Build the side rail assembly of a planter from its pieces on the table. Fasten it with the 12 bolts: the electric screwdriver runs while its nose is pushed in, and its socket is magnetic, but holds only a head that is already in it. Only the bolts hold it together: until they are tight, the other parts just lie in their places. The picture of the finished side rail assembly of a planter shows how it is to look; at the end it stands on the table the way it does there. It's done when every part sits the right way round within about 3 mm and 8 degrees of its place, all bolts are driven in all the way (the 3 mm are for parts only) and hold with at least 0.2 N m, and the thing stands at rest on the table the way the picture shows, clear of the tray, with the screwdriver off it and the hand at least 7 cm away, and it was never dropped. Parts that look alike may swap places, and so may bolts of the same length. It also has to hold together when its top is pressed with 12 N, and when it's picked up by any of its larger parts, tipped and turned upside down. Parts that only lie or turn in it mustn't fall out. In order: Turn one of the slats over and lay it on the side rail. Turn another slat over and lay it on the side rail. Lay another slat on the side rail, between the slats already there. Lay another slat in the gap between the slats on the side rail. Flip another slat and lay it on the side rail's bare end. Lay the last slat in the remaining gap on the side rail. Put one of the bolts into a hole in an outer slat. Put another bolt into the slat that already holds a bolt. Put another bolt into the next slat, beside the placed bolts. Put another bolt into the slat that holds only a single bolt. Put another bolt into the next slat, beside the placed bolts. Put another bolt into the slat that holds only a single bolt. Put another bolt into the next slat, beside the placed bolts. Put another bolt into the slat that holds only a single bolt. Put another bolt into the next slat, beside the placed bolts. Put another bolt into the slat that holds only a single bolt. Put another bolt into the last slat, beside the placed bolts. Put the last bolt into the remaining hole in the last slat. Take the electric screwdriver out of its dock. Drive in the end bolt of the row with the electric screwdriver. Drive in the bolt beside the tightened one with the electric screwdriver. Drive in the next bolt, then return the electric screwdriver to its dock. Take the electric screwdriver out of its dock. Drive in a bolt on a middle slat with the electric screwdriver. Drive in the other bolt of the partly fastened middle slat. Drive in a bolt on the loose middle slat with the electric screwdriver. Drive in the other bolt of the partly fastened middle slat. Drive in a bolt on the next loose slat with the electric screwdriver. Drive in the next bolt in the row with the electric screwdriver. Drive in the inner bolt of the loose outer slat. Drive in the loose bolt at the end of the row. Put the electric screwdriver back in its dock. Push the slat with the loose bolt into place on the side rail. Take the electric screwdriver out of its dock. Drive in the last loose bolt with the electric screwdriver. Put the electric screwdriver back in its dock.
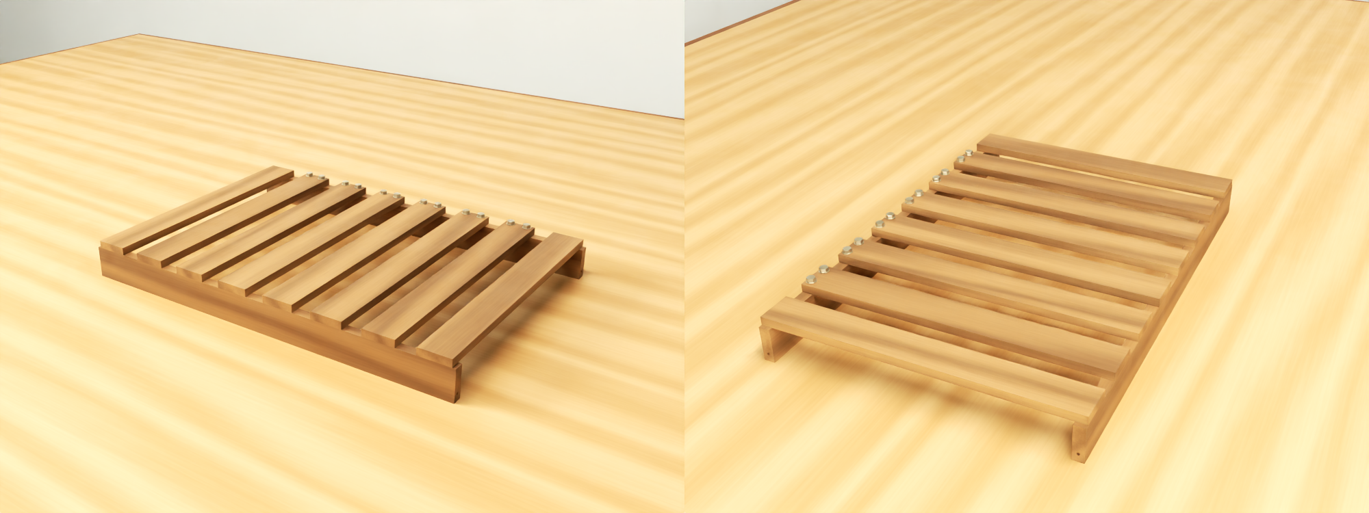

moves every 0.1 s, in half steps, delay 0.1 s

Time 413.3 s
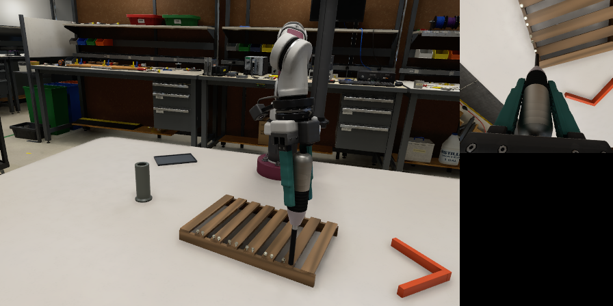C518 R535567386512598485578500563036

R500506500
hold
hold
R501506499
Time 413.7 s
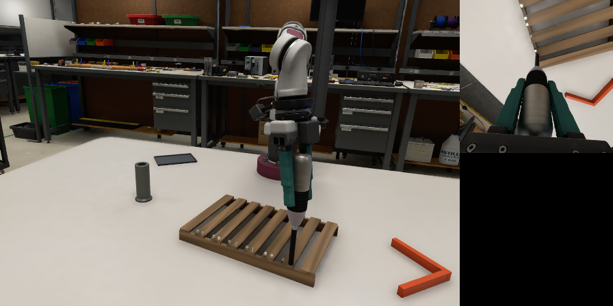C518 R535567386512598485578500563036

hold
hold
R500506500
hold
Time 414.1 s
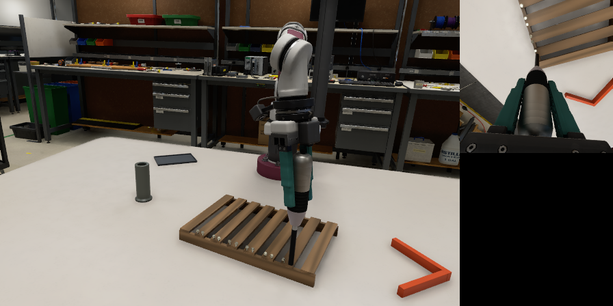C518 R535567386511598486578500563036

R500506500
hold
hold
hold
